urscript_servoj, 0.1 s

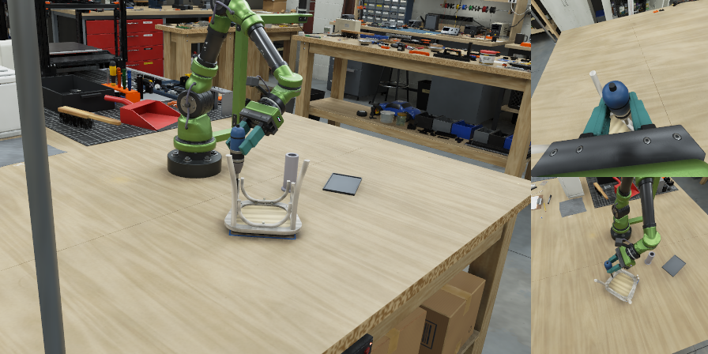R joints -21 14 -21 117 -77 76 -79, 351 -164 202, 0 -80 -60, -100 0 0, 35. Camera 1208 -1032 596, -62 70 -36, 73 68 6
servoj([-0.3653, 0.2461, -0.3736, 2.0452, -1.3490, 1.3322, -1.3765])
rq_move(160)

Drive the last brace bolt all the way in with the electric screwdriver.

servoj([-0.3667, 0.2451, -0.3733, 2.0448, -1.3508, 1.3354, -1.3775])
rq_move(187)
